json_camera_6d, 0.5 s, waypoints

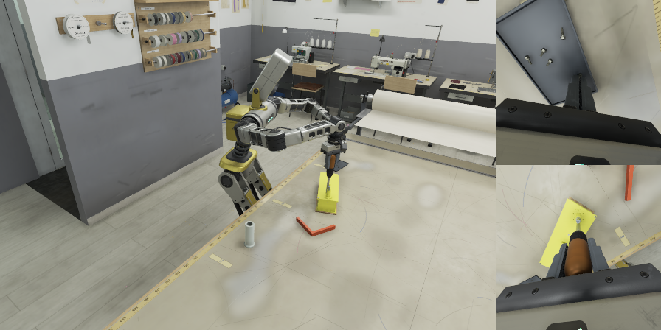R 393 2 1540, -1 88 48, -89 21 -41, 33. L 573 -32 2095, -1 88 48, -17 -47 86, 2. Base. Camera 982, 1 -88 -48
{"right": {"position": [0.393, 0.002, 1.540], "rotation": [0.463, 0.428, -0.776, -0.886, 0.214, -0.411], "gripper": 0.033}, "left": {"position": [0.573, -0.032, 2.095], "rotation": [-0.985, 0.075, -0.152, -0.170, -0.472, 0.865], "gripper": 0.002}, "base": [0.000, 0.000, 0.000]}

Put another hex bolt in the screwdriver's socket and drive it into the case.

{"right": {"position": [0.393, 0.004, 1.541], "rotation": [0.463, 0.425, -0.778, -0.886, 0.215, -0.410], "gripper": 0.000}, "left": {"position": [0.571, -0.037, 2.090], "rotation": [-0.985, 0.076, -0.157, -0.174, -0.468, 0.867], "gripper": 0.000}, "base": [0.000, 0.000, 0.000]}
